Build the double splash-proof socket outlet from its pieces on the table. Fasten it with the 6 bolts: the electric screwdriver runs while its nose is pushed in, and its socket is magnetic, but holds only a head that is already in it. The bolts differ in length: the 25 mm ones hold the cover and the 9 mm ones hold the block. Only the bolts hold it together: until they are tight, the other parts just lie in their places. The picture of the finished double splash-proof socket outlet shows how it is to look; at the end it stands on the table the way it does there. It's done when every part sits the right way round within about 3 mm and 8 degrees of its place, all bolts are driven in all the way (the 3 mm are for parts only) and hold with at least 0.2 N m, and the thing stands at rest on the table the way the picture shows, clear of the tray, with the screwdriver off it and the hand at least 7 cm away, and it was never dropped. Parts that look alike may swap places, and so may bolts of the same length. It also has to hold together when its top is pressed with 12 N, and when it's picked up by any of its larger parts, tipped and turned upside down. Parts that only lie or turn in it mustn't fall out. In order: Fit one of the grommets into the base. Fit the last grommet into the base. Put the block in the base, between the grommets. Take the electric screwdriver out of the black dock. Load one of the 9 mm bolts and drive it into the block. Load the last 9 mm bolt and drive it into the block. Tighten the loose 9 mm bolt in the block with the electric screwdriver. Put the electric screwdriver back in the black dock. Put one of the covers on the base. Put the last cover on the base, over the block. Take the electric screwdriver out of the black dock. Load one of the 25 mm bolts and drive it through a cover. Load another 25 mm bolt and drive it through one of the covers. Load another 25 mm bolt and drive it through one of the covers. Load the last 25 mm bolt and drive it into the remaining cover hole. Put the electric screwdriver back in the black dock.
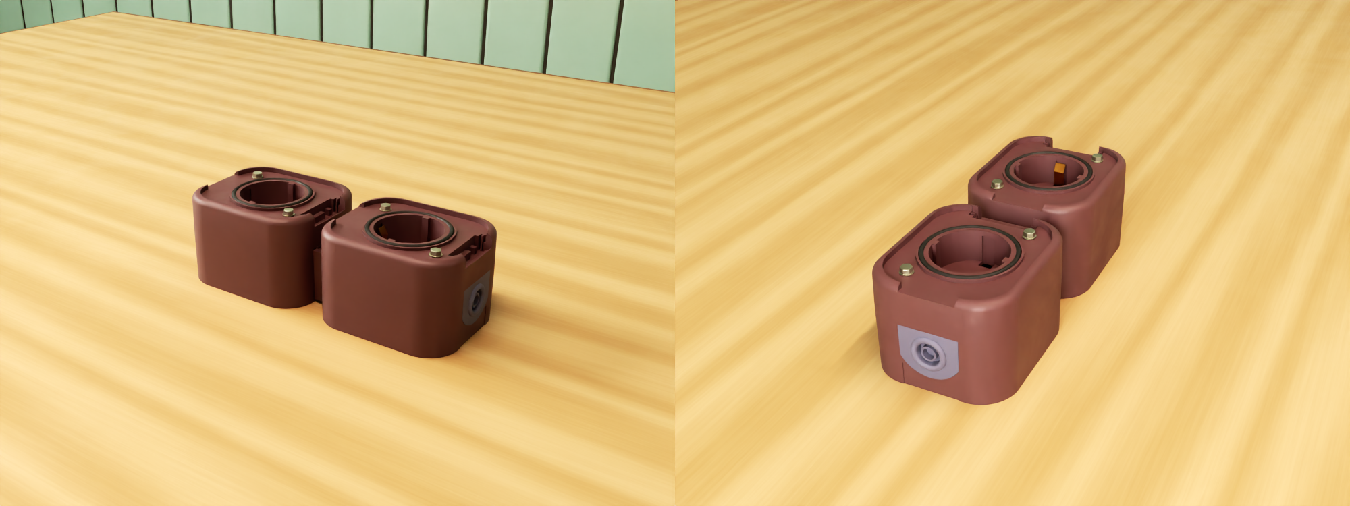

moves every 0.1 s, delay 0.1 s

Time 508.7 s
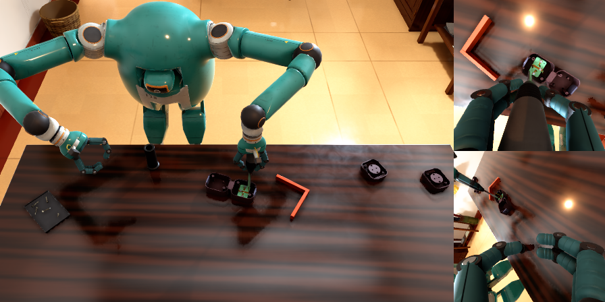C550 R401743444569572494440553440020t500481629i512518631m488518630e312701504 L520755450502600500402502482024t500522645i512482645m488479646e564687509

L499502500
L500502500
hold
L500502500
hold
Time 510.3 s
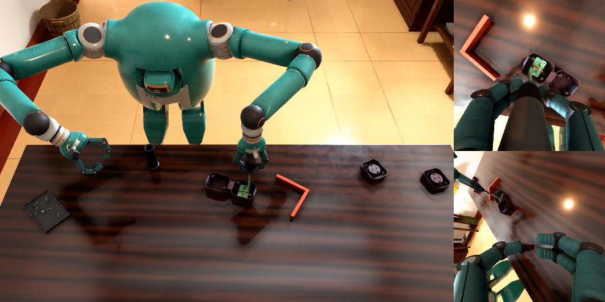C550 R401744444569572495440553440020t500481629i512518631m488518630e312701504 L520755450503600500402502482024t500522645i512482645m488479646e564688509

hold
hold
hold
hold
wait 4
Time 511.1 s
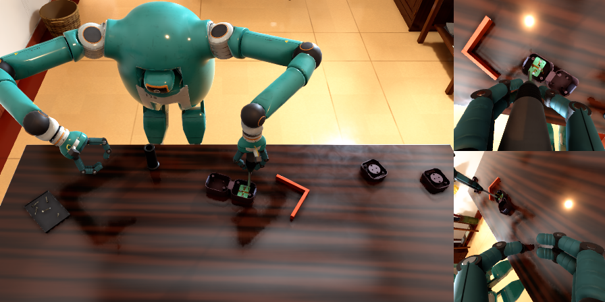C550 R401744444569572494440553440020t500481629i512518631m488518630e312701504 L520753450502600500402502482024t500522645i512482645m488479646e564687509

hold
hold
hold
hold
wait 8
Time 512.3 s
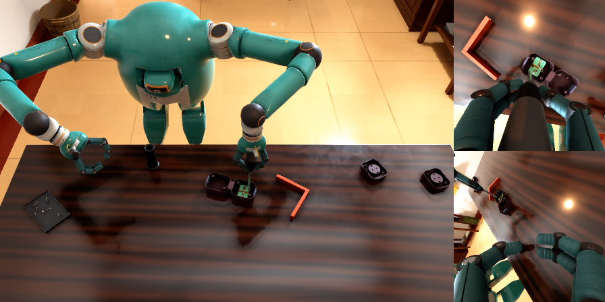C550 R401744444569572494440553440020t500481629i512518631m488518630e312701504 L520753450502600500402502482024t500522645i512482645m488479646e564687509

hold
hold
hold
hold
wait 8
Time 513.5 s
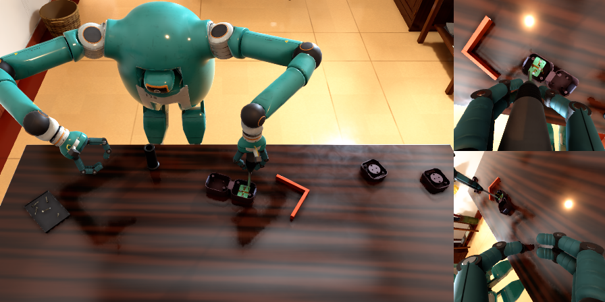C550 R401744444569572495440553440020t500481629i512518631m488518630e312701504 L520753450502600500402502482024t500522645i512482645m488479646e564687509

hold
hold
hold
hold
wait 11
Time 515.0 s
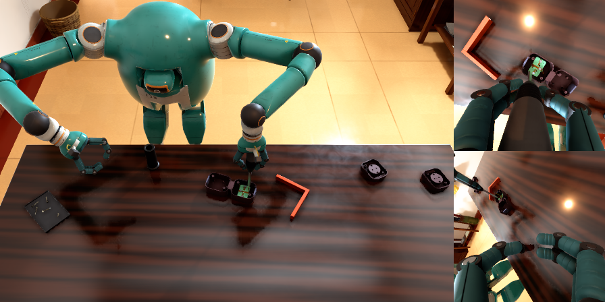C550 R401744444569572495440553440020t500481629i512518631m488518630e312701504 L520753450502600500402502482024t500522645i512482645m488479646e564687509

hold
hold
hold
hold
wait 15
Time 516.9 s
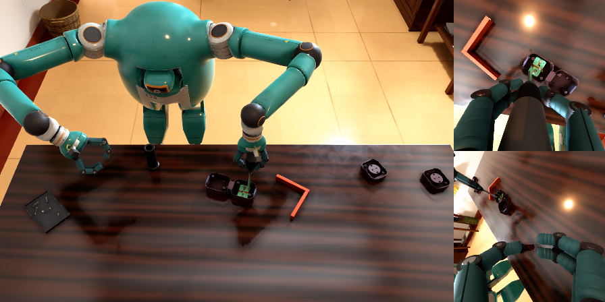C550 R401744444569572495440553440020t500481629i512518631m488518630e312701504 L520753450502600500402502482024t500522645i512482645m488479646e564687509

hold
hold
hold
hold
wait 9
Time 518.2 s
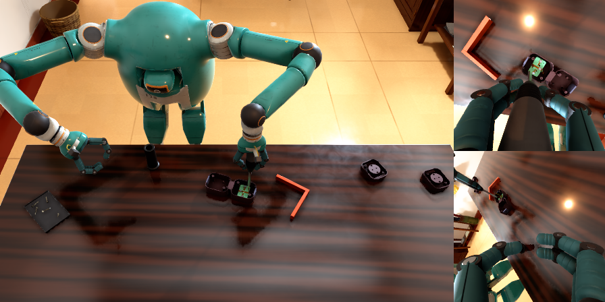C550 R401744444569572494440553440020t500481629i512518631m488518630e312701504 L520753450502600500402502482024t500522645i512482645m488479646e564687509

hold
hold
hold
hold
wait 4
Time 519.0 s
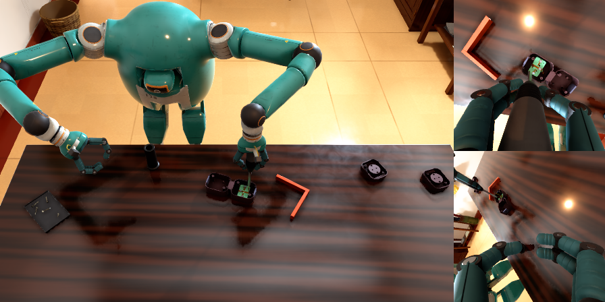C550 R401744444569572495440553440020t500481629i512518631m488518630e312701504 L520753450502600500402502482024t500522645i512482645m488479646e564687509

hold
hold
hold
hold
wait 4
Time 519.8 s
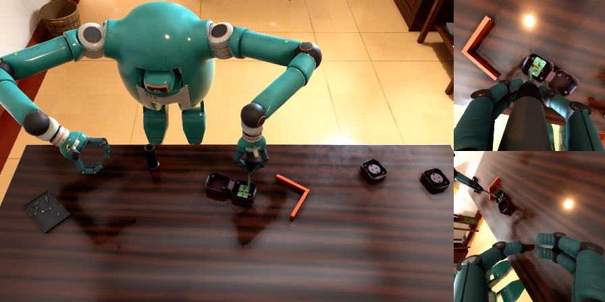C550 R401744444569572495440553440020t500481629i512518631m488518630e312701504 L520753450502600500402502482024t500522645i512482645m488479646e564687509

hold
hold
hold
hold
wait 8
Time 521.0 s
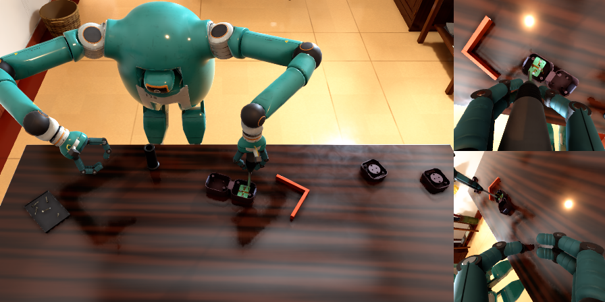C550 R401744444569572495440553440020t500481629i512518631m488518630e312701504 L520753450502600500402502482024t500522645i512482645m488479646e564687509

hold
hold
hold
hold
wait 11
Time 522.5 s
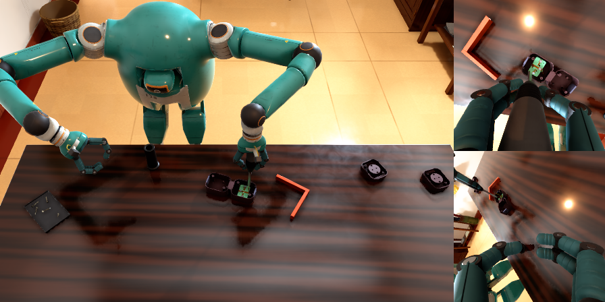C550 R401744444569572495440553440020t500481629i512518631m488518630e312701504 L520753450502600500402502482024t500522645i512482645m488479646e564687509

hold
hold
hold
hold
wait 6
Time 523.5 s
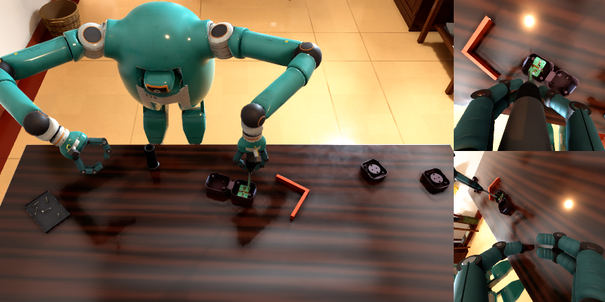C550 R401744444569572495440553440020t500481629i512518631m488518630e312701504 L520753450502600500402502482024t500522645i512482645m488479646e564687509

hold
hold
hold
hold
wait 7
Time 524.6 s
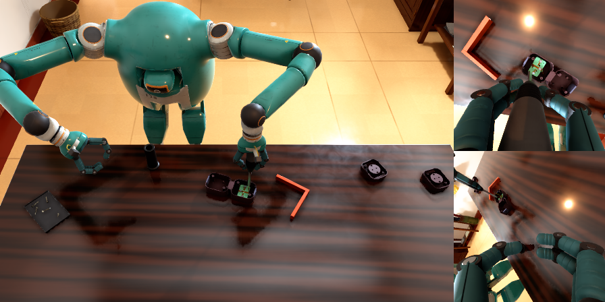C550 R401744444569572495440553440020t500481629i512518631m488518630e312701504 L520753450502600500402502482024t500522645i512482645m488479646e564687509

hold
hold
hold
hold
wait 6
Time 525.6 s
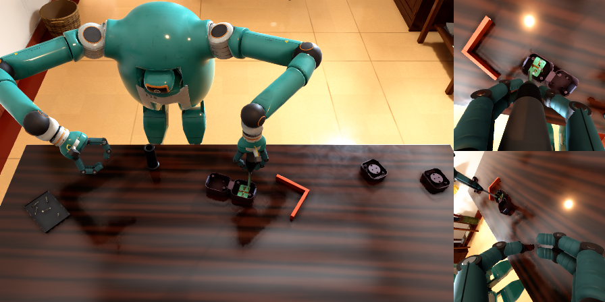C550 R401744444569572495440553440020t500481629i512518631m488518630e312701504 L520753450502600500402502482024t500522645i512482645m488479646e564687509

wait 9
Lt500483494
hold
hold
hold
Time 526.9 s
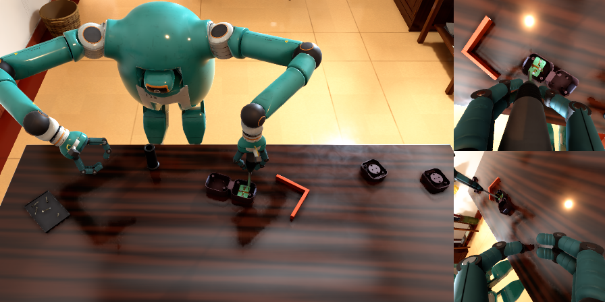C550 R401744444569572495440553440020t500481629i512518631m488518630e312701504 L520753450502600500402502482024t500522645i512482645m488479646e564687509

hold
hold
hold
hold
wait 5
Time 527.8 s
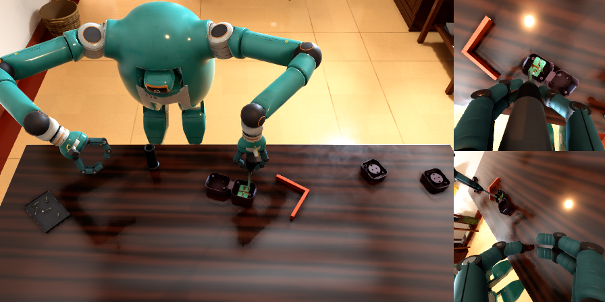C550 R401744444569572495440553440020t500481629i512518631m488518630e312701504 L520753450502600500402502482024t500522645i512482645m488479646e564687509

hold
hold
hold
hold
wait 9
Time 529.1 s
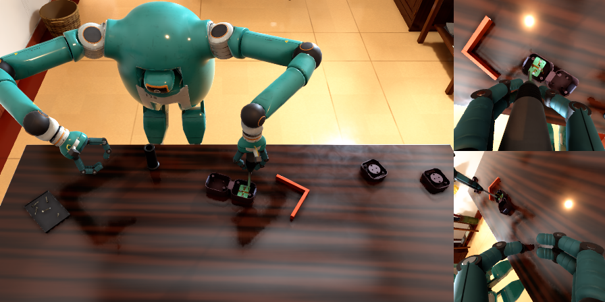C550 R401744444569572495440553440020t500481629i512518631m488518630e312701504 L520753450502600500402502482024t500522645i512482645m488479646e564687509

hold
hold
hold
hold
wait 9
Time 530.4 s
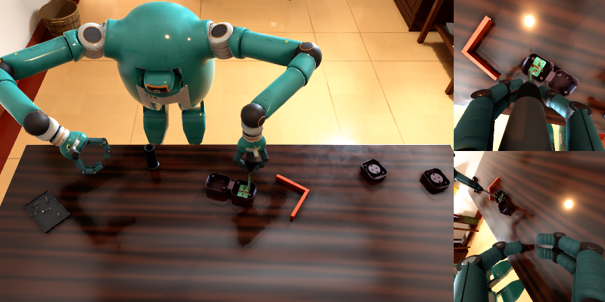C550 R401744444569572495440553440020t500481629i512518631m488518630e312701504 L520753450502600500402502482024t500522645i512482645m488479646e564687509

hold
hold
hold
hold
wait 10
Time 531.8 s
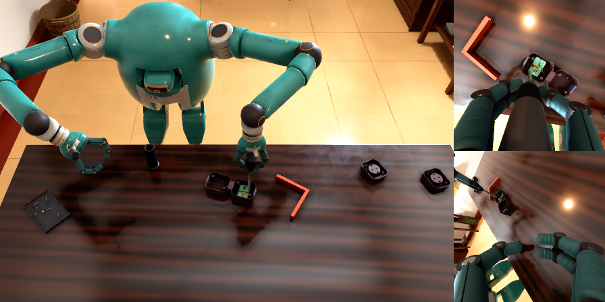C550 R401744444569572495440553440020t500481629i512518631m488518630e312701504 L520753450502600500402502482024t500522645i512482645m488479646e564687509

hold
hold
hold
hold
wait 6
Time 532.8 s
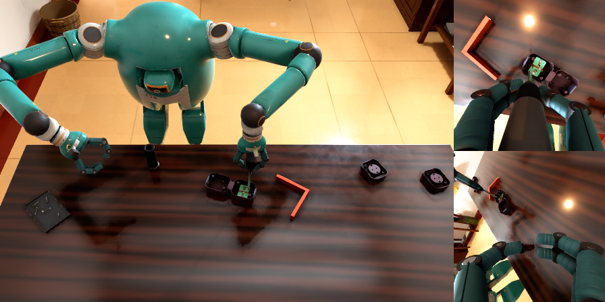C550 R401744444569572495440553440020t500481629i512518631m488518630e312701504 L520753450502600500402502482024t500522645i512482645m488479646e564687509

hold
hold
hold
hold
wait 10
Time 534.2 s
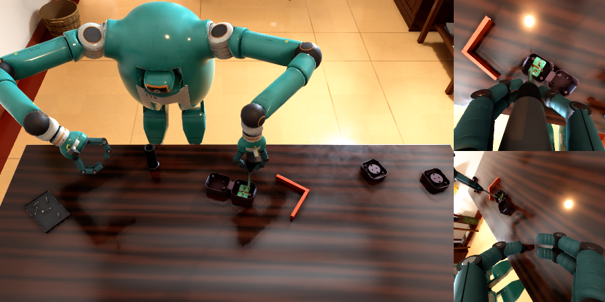C550 R401744444569572495440553440020t500481629i512518631m488518630e312701504 L520753450502600500402502482024t500522645i512482645m488479646e564687509

hold
hold
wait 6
Lt500482493
hold
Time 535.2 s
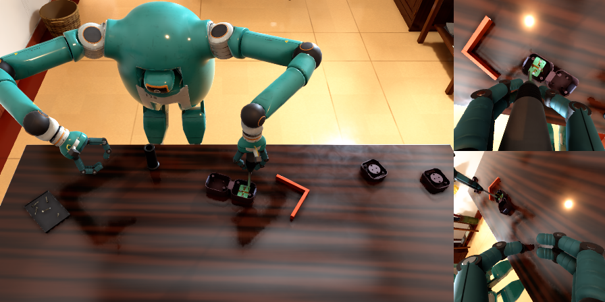C550 R401744444569572495440553440020t500481629i512518631m488518630e312701504 L520753450502600500402502482024t500522645i512482645m488479646e564687509

hold
hold
hold
hold
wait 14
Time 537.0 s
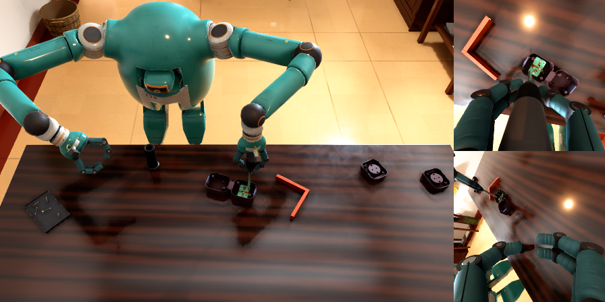C550 R401744444569572495440553440020t500481629i512518631m488518630e312701504 L520753450502600500402502482024t500522645i512482645m488479646e564687509

hold
hold
hold
hold
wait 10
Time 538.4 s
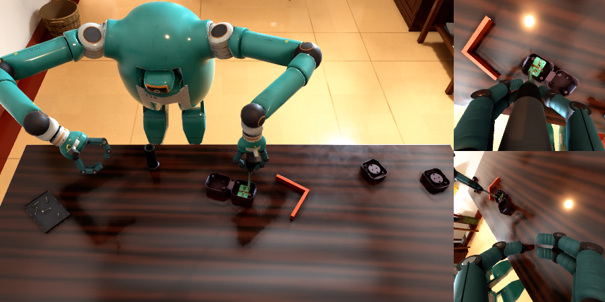C550 R401744444569572495440553440020t500481629i512518631m488518630e312701504 L520753450502600500402502482024t500522645i512482645m488479646e564687509

hold
hold
hold
hold
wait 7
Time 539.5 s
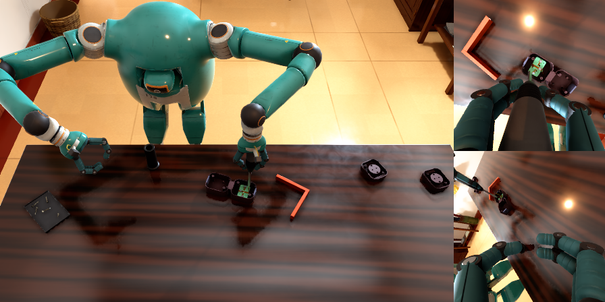C550 R401744444569572495440553440020t500481629i512518631m488518630e312701504 L520753450502600500402502482024t500522645i512482645m488479646e564687509

hold
hold
hold
hold
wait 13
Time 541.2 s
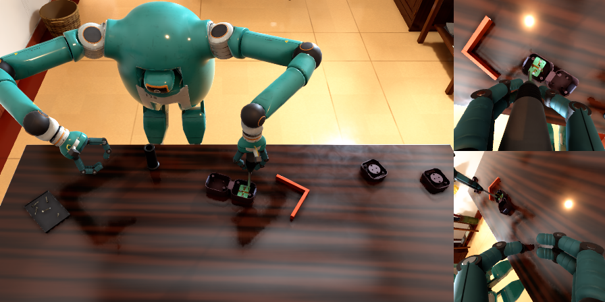C550 R401744444569572495440553440020t500481629i512518631m488518630e312701504 L520753450502600500402502482024t500522645i512482645m488479646e564687509

hold
hold
hold
hold
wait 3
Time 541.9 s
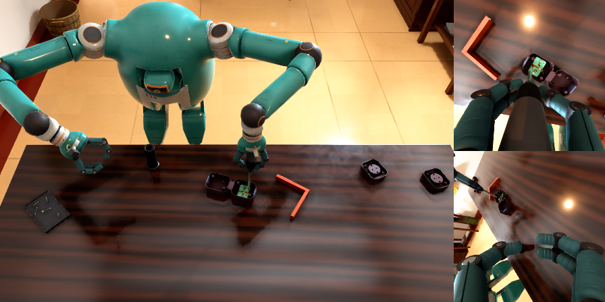C550 R401744444569572495440553440020t500481629i512518631m488518630e312701504 L520753450502600500402502482024t500522645i512482645m488479646e564687509

hold
hold
hold
hold
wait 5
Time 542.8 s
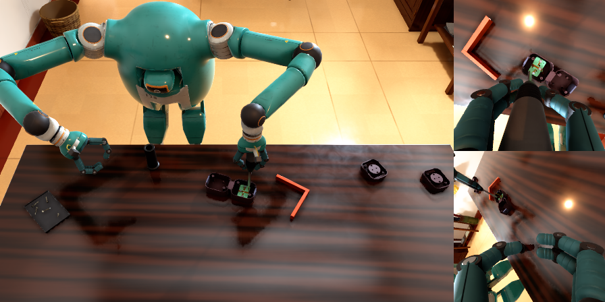C550 R401744444569572495440553440020t500481629i512518631m488518630e312701504 L520753450502600500402502482024t500522645i512482645m488479646e564687509

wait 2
L500500501
L499502501
L499503501
L499504500
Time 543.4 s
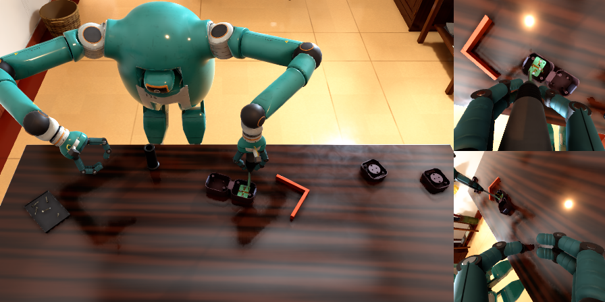C550 R401744444569572494440553440020t500481629i512518631m488518630e312701504 L520754450502600500402502482024t500522645i512482645m488479646e564687509

L500503500
L500503500
L500502500
hold
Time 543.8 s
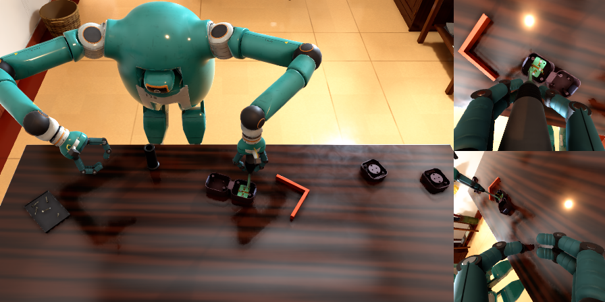C550 R401744444569572494440553440020t500481629i512518631m488518630e312701504 L520756450502600500402502482024t500522645i512482645m488479646e564688509

hold
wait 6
L500501500t500490497i500507498m500509497
Lt500499500i500501500m500501500
L500501500t500501500i500499500m500499500
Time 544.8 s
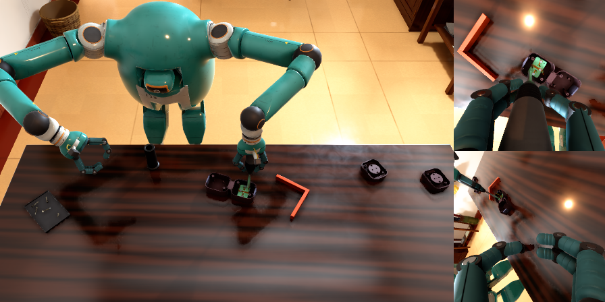C550 R401744444569572494440553440020t500481629i512518631m488518630e312701504 L520757450502600500402502482025t500522645i512482645m488479647e564688509

L500501501502500501500t500501500i500499500m500499500
L500501502
hold
L500501501501500500500
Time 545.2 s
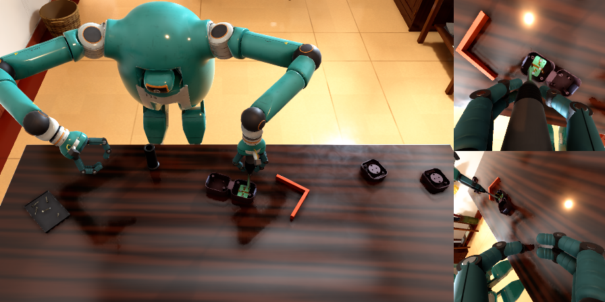C550 R401744444569572494440553440020t500481629i512518631m488518630e312701504 L519757451502600501402502482028t500524646i512481646m488478647e564688509

Lt500497499i500499500m500502499
Lt500490497i500505499m500508498
Lt500483494i500511497m500513496
Lt500481493i500514496m500515495
Lm500515495
L501503500t500481493m500515495
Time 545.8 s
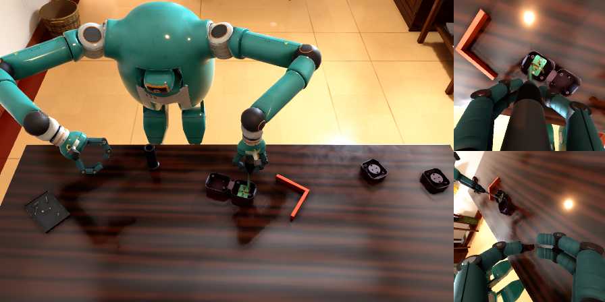C550 R401744445569572495440553440020t500481629i512518631m488518630e312701504 L519757451501600502402502482024t500522645i512482645m488479646e563689509

L501506500
L500507500
L500507500
hold
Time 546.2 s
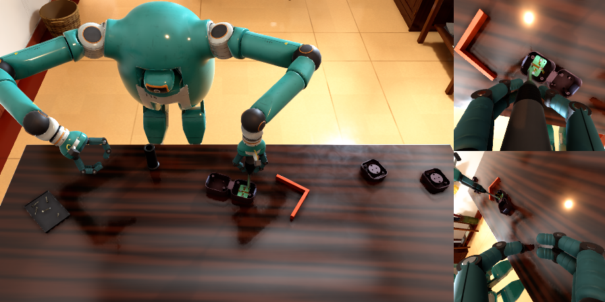C550 R401744445569572494440553440020t500481629i512518631m488518630e312701504 L519758451501600502402502482024t500522645i512482645m488479646e563689508

L501506501
hold
hold
hold
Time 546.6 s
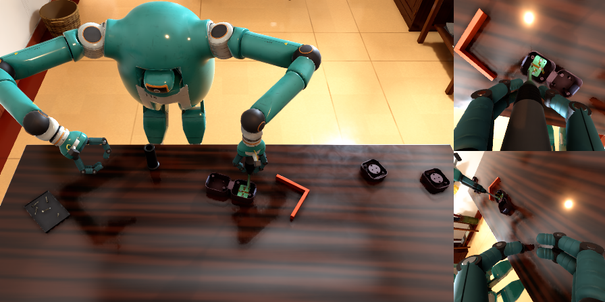C550 R401744445569572494440553440020t500481629i512518631m488518630e312701504 L519758451501600502402502482024t500522645i512482645m488479646e563689508

L501506500
Lt500482493
hold
hold
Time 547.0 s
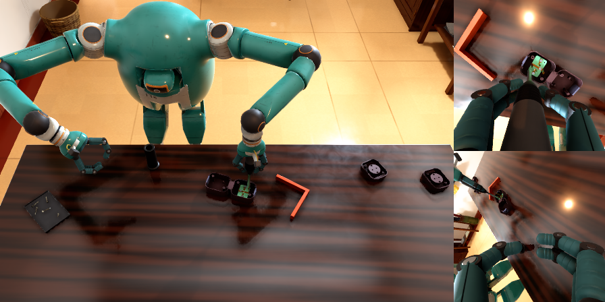C550 R401744445569572494440553440020t500481629i512518631m488518630e312701504 L519758451501600502402502482024t500522645i512482645m488479646e563689508

hold
L501504501
L500502501
L500499501
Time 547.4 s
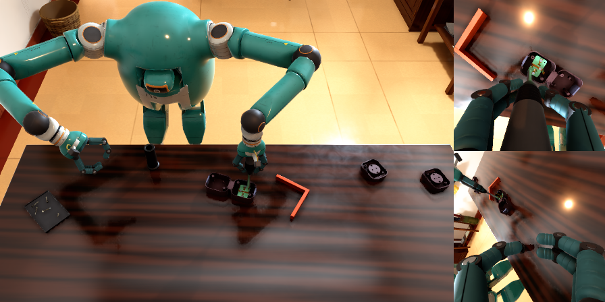C550 R401744445569572494440553440020t500481629i512518631m488518630e312701504 L519758451501600502402502482024t500522645i512482645m488479646e563689508

L500498501i500513495
hold
hold
hold
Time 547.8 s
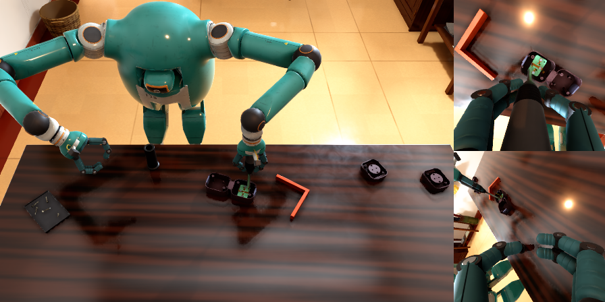C550 R401744444569572494440553440020t500481629i512518631m488518630e312701504 L519757451502600502402502482024t500522645i512482645m488479646e563689509

hold
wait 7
L502501500500500502500
L507501500501500506500
L512501499501500510500
